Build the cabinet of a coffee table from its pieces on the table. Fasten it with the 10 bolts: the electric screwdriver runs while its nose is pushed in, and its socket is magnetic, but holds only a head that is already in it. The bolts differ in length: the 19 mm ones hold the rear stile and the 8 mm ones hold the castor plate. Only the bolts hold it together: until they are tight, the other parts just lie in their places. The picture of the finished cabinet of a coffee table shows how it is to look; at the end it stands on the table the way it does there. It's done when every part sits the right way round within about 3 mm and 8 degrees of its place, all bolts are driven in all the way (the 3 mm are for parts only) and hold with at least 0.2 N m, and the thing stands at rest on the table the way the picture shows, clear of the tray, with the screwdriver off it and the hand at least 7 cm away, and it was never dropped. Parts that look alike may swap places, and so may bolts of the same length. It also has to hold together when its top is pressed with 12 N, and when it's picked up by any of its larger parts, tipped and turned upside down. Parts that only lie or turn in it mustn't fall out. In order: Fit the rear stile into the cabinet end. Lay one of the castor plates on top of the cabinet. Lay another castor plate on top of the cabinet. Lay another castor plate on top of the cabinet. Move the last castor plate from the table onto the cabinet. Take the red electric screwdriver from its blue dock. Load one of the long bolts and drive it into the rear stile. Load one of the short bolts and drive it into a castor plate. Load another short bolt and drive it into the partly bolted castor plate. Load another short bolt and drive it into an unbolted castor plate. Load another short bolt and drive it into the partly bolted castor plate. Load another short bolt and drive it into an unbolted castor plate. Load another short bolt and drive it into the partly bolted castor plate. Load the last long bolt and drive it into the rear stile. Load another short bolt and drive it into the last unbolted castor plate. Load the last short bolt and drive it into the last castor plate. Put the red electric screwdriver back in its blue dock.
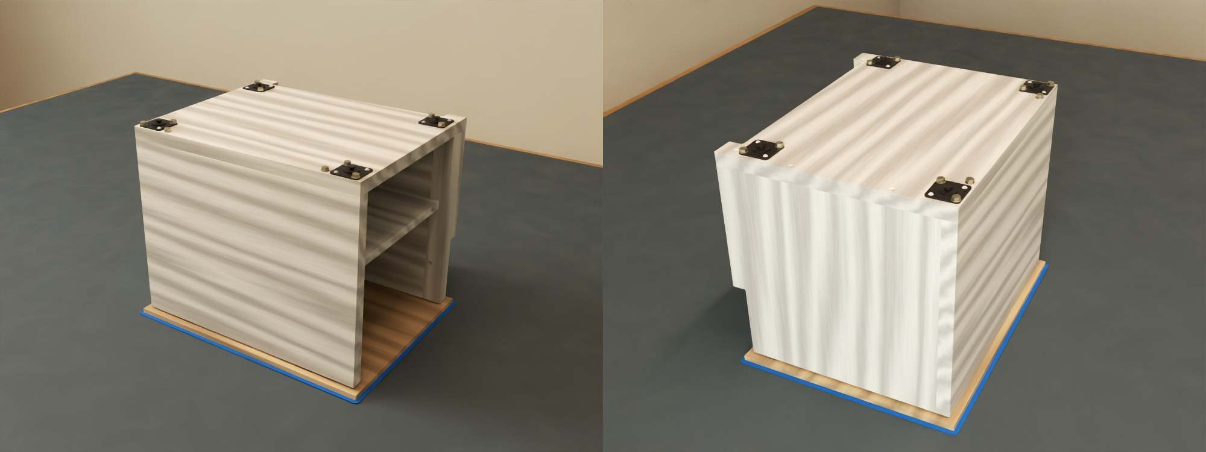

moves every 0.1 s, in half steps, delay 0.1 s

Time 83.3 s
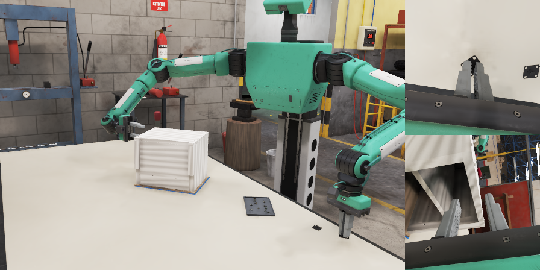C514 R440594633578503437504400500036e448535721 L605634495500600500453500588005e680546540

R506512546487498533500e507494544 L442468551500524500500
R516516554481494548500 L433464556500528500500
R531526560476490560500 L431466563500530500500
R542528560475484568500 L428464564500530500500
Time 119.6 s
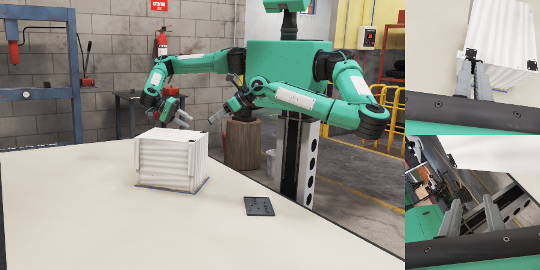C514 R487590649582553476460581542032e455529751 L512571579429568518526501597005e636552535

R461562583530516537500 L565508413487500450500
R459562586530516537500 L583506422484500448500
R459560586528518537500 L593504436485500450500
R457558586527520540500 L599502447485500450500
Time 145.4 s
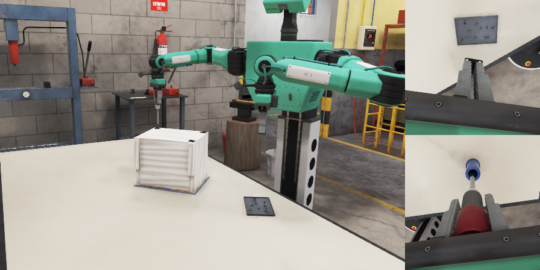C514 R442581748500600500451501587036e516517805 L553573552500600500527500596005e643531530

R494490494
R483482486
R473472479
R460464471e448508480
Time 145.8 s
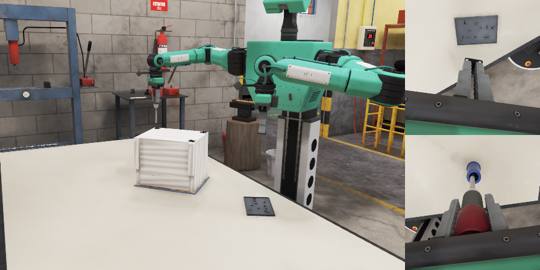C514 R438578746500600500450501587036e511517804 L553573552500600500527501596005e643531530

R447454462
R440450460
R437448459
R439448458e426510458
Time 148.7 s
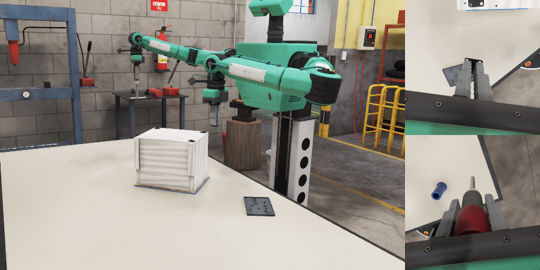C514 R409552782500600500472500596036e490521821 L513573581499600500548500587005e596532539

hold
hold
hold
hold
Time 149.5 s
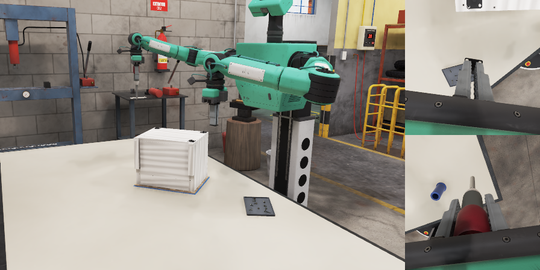C514 R408552782500600500472501596036e490521821 L513573581500600500548500587005e596532539

hold
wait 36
L498500501500496500500
L487500506500490500500
L472502511500478500500
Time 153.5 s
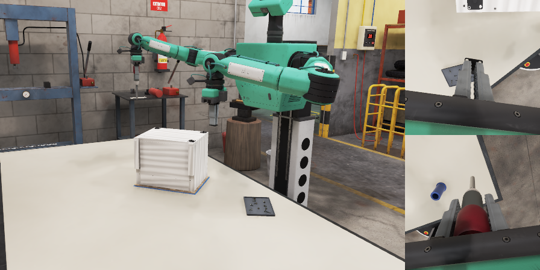C514 R408552782500600500472500596036e490521821 L512573582500600500545500589005e594533540

L454504514500466500500
L435508520500452500500
L419508529501440502500
L410508534501432502500
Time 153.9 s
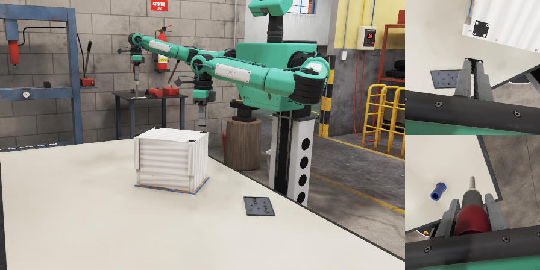C514 R408552782500600500472500596036e490521821 L500575585500600500519500598005e585533543

L405510537499428502500
L403510538498426501500e406500556
L402510534501426502500
L399508533501426502500
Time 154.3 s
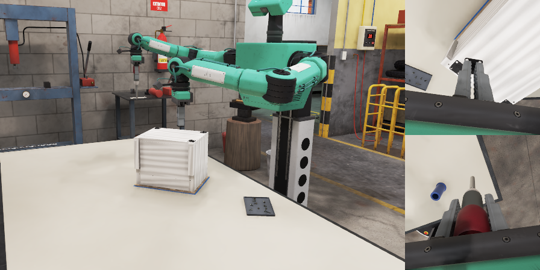C514 R408552782500600500472500596036e490521821 L479577593501600500466501594005e566535552

L401512532499428502500
L401512532499428502500
L407514532499430502500e421496583
L421518528499438502500
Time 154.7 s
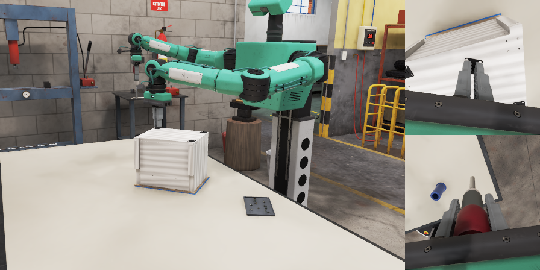C514 R408552782500600500472500596036e490520821 L457580599501600500423501563005e547535567

L434522524499450502500
L455524516501464502500
L474524510501478502500
L489520504499488502500
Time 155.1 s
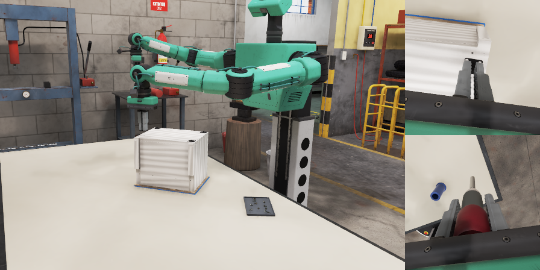C514 R408552782500600500472501596036e490521821 L444586604501600500406501533005e535536583

L498512501
L504506499
hold
hold
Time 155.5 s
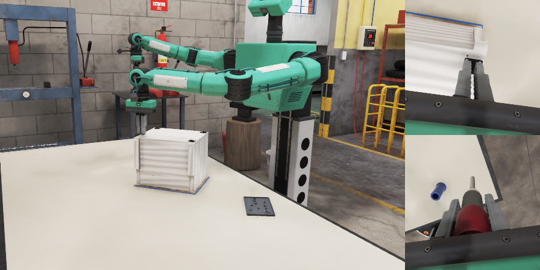C514 R408552782500600500472501596036e490521821 L443589604500600499405500531005e535537584

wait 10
L502498499
hold
L501500498
L501502496
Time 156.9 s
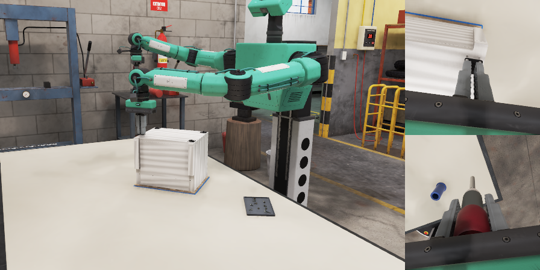C514 R408552782500600500472500596036e490521821 L443589604500600499405500531005e534537584

L503504495
L503504497
L504506499
L504506501
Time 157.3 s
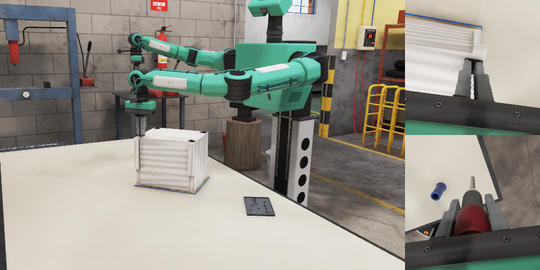C514 R408552782500600500472500596036e490521821 L443590603500600499405500531005e534538584

L504504501
hold
L504504501502500499500
hold
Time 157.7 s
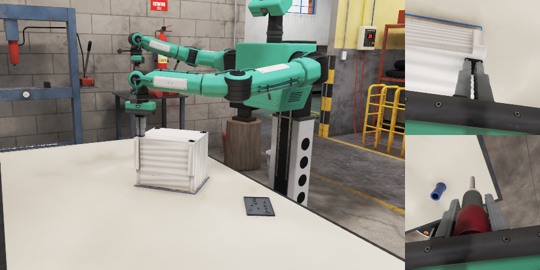C514 R408552782500600500472501596036e490521821 L443590603500600499405500531005e534538585

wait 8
L504500501500498500500
L502498499502496499500
L504496499
L506496500
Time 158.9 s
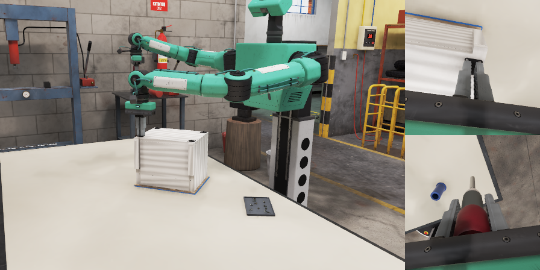C514 R408552782500600500472500596036e490521821 L443590604500600500405500530005e534538585

hold
L504498501
hold
L502500501
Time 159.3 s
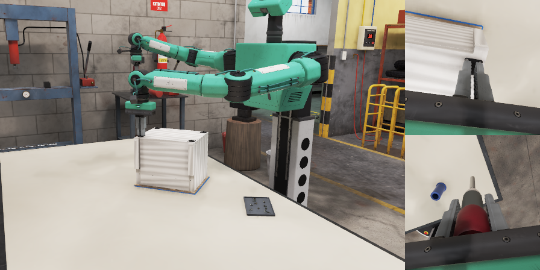C514 R408552782500600500472500596036e490521821 L443590604500600500404500529005e535538584

hold
L504502499
hold
hold
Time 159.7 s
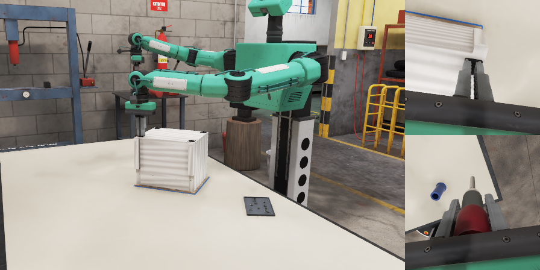C514 R408552782500600500472501596036e490521821 L443591604500600500404500530005e534539584

hold
hold
hold
hold
hold
hold
hold
hold
hold
hold
hold
L504500499
L504502499
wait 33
L504502499500500500515
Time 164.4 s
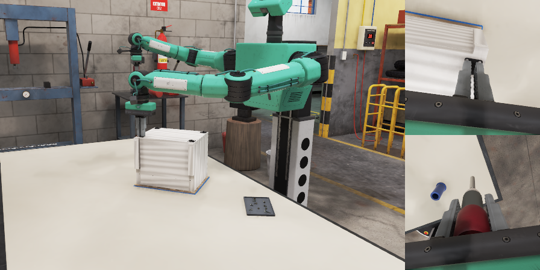C514 R408552782500600500472501596036e490521821 L443591604500600500404500530005e535539584

L504502499500500500508
hold
hold
hold
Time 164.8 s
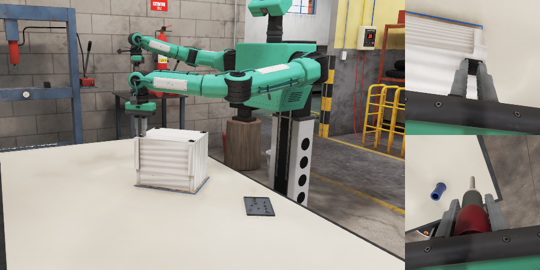C514 R408552782500600500472501596036e490521821 L443591604500600500404500530013e535539584

L504496499
L504488499
L511478495
L520470492500504500540e507484483
L536468487500508500540
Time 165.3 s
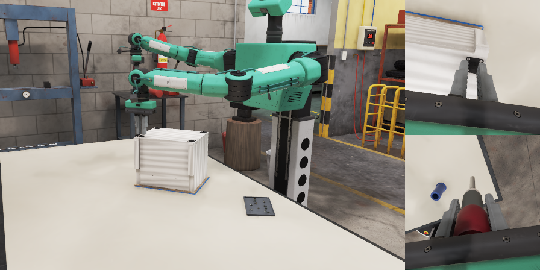C514 R408552782500600500472501596036e490521821 L444588603500600500405500530013e535538583

L551468482500512500540
L570474475500516500540
L584484466500520500540
L593490463500524500522
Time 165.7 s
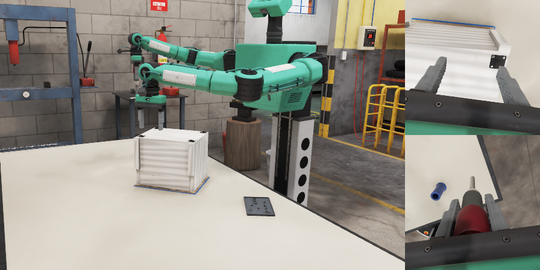C514 R408552782500600499472501596036e490522821 L455583599500600500408500539083e543536572

L595492463502524499500e571504432
L600492463502524499500
L602494463499524498500
L601494461499524498500
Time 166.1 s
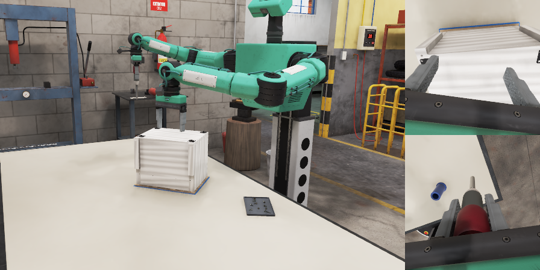C514 R408552782500600500472501596036e490522821 L478581590499600499418500557095e564538554

L597492460502524499500
L598494458502524499500e587496455
L596496458499524498500
L597500460499524498500
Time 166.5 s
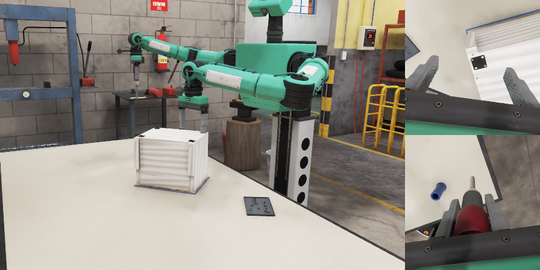C514 R408552782500600500472501596036e490521821 L496580583499600500428500569095e579538546

L598504459501522498500
L598506459502522499500
L598506459500524500500
L600508459499524498500
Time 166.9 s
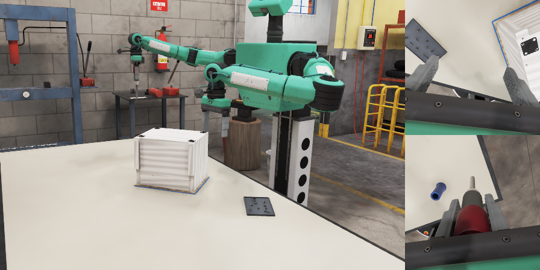C514 R408552782500600500472501596036e490521821 L519581573499600500443500582095e605538538

L598512459499524498500e603490489
L597512462500524500500
L596512464500524500500
L591516464502522499500
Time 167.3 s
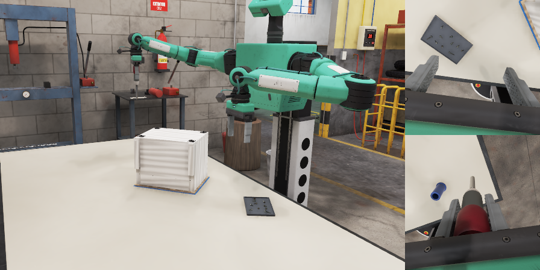C514 R408552782500600500472501596036e490522821 L540584566499600499458500591095e629536537

L589522462501522498500
L577534466499524498500
L565548474500524500500
L549566481500522500500
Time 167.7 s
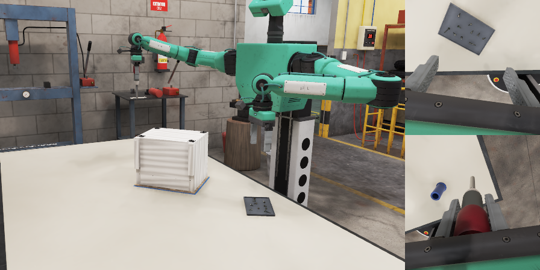C514 R408552782500600500472501596036e490522821 L556591559500600500475500597095e648535541

L537580484500522500500
L528588487500524500500
L522592489498522501500e507512504
L518582490498518501500
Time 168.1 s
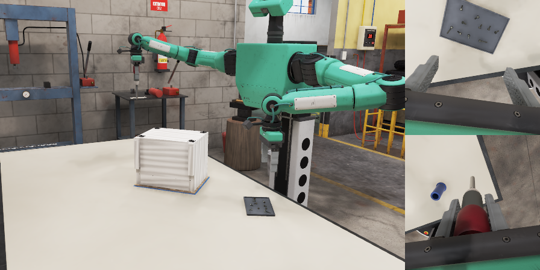C514 R408552782500600500472500596036e490522821 L562607556500600500490500599095e652537543

L517564493500516500500
L514544498500512500500
L510526499
L506512498501502502500
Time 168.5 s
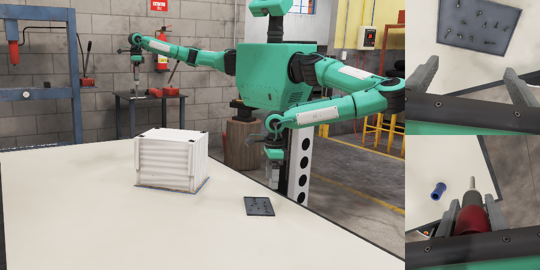C514 R408552782500600500472500596036e490522821 L564620555500600499500501600095e653539543

L504504499
hold
hold
hold
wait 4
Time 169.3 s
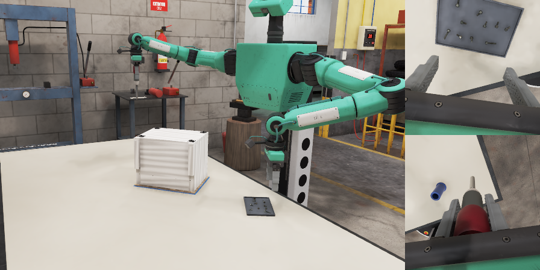C514 R408552782500600500472500596036e490522821 L565621555500600500501500600095e653539544

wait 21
L502500501500502500460
L502502501500510500460
L501504504500520500460
L500510508502534499460
